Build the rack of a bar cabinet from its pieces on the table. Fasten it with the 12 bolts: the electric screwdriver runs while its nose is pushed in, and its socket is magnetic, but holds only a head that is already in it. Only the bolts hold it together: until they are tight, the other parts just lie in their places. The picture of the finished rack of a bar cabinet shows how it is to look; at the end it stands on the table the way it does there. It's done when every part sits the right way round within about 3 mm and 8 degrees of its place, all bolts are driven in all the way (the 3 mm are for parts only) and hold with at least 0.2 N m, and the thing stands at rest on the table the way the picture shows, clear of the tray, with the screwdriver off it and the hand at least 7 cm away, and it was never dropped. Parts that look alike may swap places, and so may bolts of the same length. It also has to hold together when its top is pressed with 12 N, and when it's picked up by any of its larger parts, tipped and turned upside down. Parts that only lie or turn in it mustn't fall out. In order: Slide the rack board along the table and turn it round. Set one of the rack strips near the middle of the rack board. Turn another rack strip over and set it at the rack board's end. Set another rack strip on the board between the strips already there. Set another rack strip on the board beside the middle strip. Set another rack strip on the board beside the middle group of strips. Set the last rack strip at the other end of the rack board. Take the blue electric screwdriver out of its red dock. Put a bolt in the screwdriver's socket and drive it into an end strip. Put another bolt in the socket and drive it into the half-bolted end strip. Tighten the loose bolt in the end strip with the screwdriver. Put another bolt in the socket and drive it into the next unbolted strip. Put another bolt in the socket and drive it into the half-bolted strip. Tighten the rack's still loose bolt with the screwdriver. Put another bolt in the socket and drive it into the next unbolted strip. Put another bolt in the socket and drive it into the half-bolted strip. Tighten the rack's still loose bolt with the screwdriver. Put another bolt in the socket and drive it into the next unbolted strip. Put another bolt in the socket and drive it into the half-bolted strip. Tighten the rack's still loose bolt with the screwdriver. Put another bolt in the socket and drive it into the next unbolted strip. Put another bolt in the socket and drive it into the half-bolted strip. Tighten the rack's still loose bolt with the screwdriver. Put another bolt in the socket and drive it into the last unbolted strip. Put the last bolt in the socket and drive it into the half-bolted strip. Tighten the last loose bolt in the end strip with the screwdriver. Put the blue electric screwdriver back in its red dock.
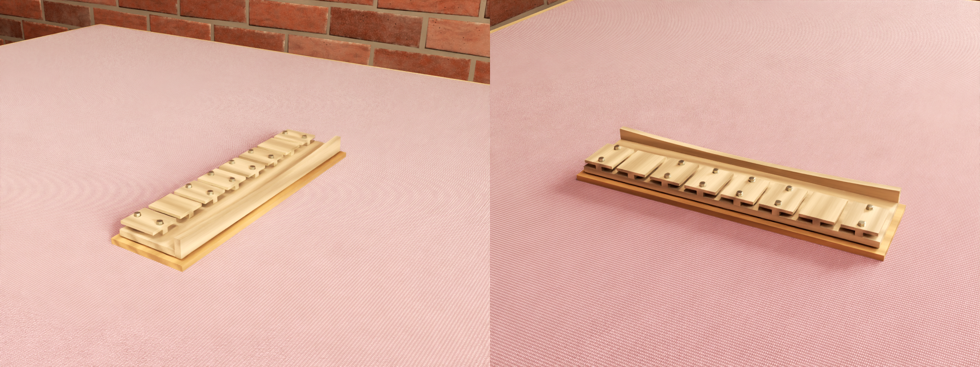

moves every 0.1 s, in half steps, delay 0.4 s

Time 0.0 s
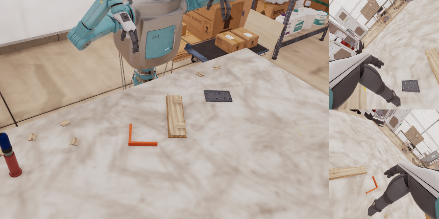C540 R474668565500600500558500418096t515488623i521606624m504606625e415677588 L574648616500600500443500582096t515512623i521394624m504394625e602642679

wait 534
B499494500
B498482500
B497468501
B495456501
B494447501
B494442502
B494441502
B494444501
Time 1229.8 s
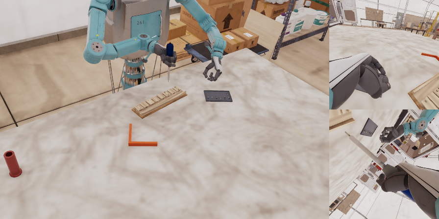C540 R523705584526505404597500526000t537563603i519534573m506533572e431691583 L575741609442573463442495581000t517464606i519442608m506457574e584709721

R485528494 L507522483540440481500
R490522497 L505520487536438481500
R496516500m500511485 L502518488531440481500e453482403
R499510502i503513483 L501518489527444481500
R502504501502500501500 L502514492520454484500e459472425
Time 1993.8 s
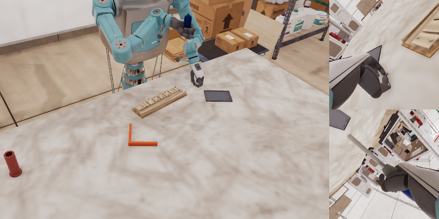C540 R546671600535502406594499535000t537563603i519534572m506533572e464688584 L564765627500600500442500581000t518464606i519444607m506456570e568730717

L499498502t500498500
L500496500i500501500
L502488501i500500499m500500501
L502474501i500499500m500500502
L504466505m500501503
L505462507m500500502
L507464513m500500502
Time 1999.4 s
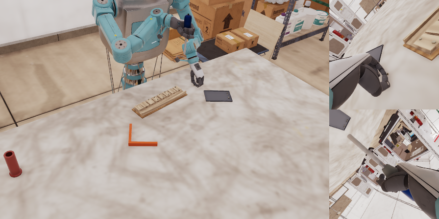C540 R546671600535502406594499535000t537563603i519534573m505533572e464688584 L564765627500600499438500579000t517460607i519447608m506457574e567731717

L499502502i500502499m500500497
L499500502t500498499m500500497
L499498502
L500492500i500501500
L500486500t500499499
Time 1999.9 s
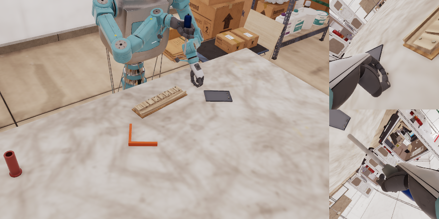C540 R546671600535502406594499535000t537563603i520534573m506533572e464688584 L564765627500600500438500578000t518461606i520447607m507457570e567731717

L501482498m500500501
L501484498
L500490500t500499500
Ri502512483 Lm500500501
hold
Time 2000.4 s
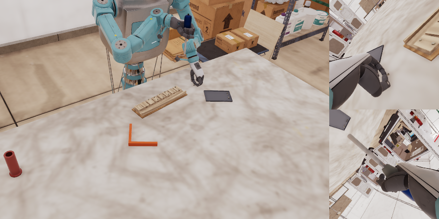C540 R546671600535502406594499535000t537563603i520534573m506533572e464688584 L564763628500600500438500579000t518460606i519447608m507457567e567731717

L500500500m500500501
Rm500511485
hold
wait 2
Lm500500501
hold
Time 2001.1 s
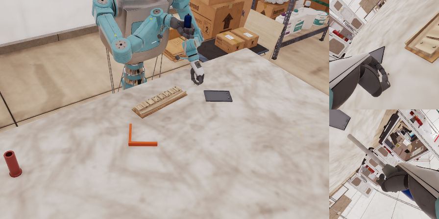C540 R546671600535502406594499535000t537563603i519534573m505533572e464688584 L564761627500600500438500579000t518460606i519447608m507457570e567731716

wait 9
R502500501 L501494498501504507500
R503502502 L504488497503508515500
R507506504 L505480496502514529500
R508508507 L504474493500518541500e536478502
R510510508 L507466492494522552500
R512512511 L507460492492524560500
R514512512 L507458492485520565500
R517510511 L507458492478516565500
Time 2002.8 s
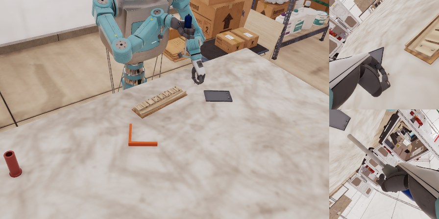C540 R547672601535502406594499535000t537563603i519534573m505533572e464689584 L564759627489599502443492582000t518460606i519447608m507457570e570729716

R518506512 L506460494471508564500
R518502512 L505462496467502564500
R518502512 L502462497463494562500i500501499
R518502512 L499462497463488559500e448534512
R517502514 L497466496463480555500
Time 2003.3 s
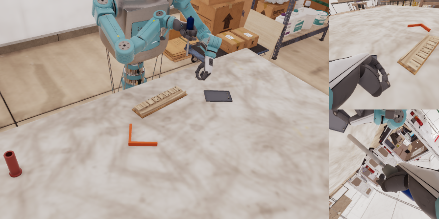C540 R550675603535502406594499535000t537563603i519534573m505533572e467691587 L564749625440580498469478592000t518460606i519447608m507457570e577724718

R516504513503500499500 L495472493464474553500
R516504513 L492482489465468551500
R517502514 L490490485466462550500
R516502513i503512483m500511486 L488496484470462543500e406528500
R512502511 L488502484476468535500e429516504
